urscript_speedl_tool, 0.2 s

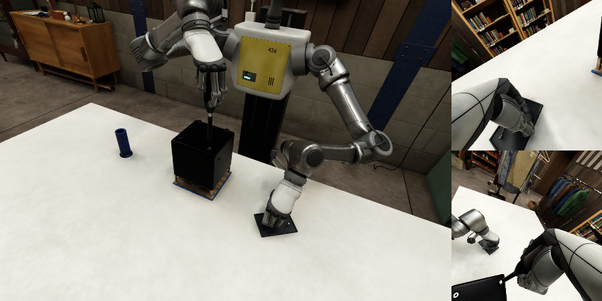R -18 247 521, 0 100 1, 41 1 -91, 27, tips 15 27 134, 26 70 135, 7 70 135, -12 47 60. L 171 594 425, -13 99 6, 45 0 90, 0, tips 19 -44 122, 20 -57 123, 7 -47 76, -11 -43 67. Base. Camera 599, 4 62 79, 100 -7 0

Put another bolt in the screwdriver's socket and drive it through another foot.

speedl(in_tool([0.000, 0.000, 0.000, 0.00, 0.00, 0.00]), a=5) # right
rq_move(226) # right
set_thumb([0.000, 0.000, 0.000]) # right
set_index([0.000, 0.000, 0.000]) # right
set_middle([0.000, 0.000, 0.000]) # right
set_ring([0.000, 0.000, 0.000]) # right
speedl(in_tool([0.000, 0.000, 0.000, 0.00, 0.00, 0.00]), a=5) # left
rq_move(254) # left
set_thumb([0.000, 0.000, 0.000]) # left
set_index([0.000, 0.000, 0.000]) # left
set_middle([0.000, 0.000, -0.007]) # left
set_ring([0.000, 0.000, -0.009]) # left
set_base([0.000, 0.000, 0.00])
